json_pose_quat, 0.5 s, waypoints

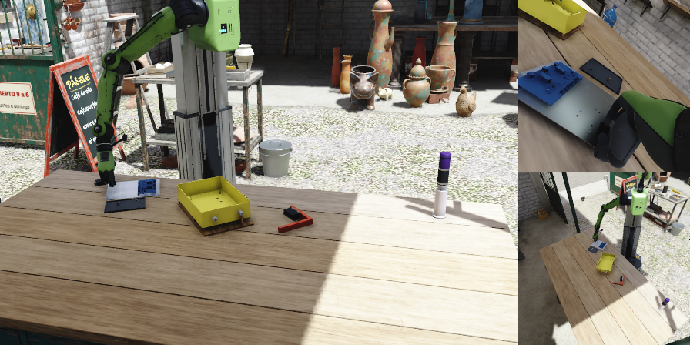R 62 -549 777, -9 5 -99, 88 -46 -10, 7, tips 17 31 107, 18 61 108, 7 45 63, -10 43 56. Base. Camera 2016 -1245 1590, -75 55 -37, 60 80 -3
{"arm": {"position": [0.062, -0.549, 0.777], "rotation": [0.046, -0.854, -0.518, 0.023], "gripper": 0.007, "thumb": [0.017, 0.031, 0.107], "index": [0.018, 0.061, 0.108], "middle": [0.007, 0.045, 0.063], "ring": [-0.010, 0.043, 0.056]}, "base": [0.000, 0.000, 0.000]}

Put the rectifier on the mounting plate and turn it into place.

{"arm": {"position": [0.063, -0.550, 0.773], "rotation": [0.040, -0.854, -0.518, 0.022], "gripper": 0.000, "thumb": [0.018, 0.039, 0.103], "index": [0.020, 0.051, 0.102], "middle": [0.007, 0.044, 0.063], "ring": [-0.010, 0.042, 0.056]}}
